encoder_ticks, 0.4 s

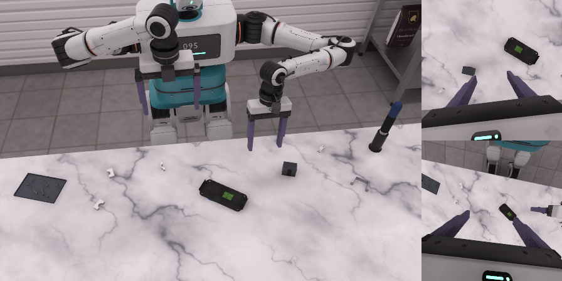R joints 119 20 -78 79 -66 115 -113, 431 -88 1128, 1 0 -100, 0 100 0, 128. L joints 92 55 -81 123 86 -92 69, 426 205 907, 21 -3 -98, 3 -100 4, 89. Torso joints 283. Base. Camera 1164 -101 1821, -65 11 -76, 16 99 0
3397,2275,1158,2946,1299,3355,765,128,3092,2670,1121,3443,3027,1007,2836,89,283,0,0,2048

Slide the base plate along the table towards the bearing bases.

3394,2277,1157,2951,1299,3352,767,128,3040,2452,1074,3232,2997,1022,3147,89,285,0,0,2048
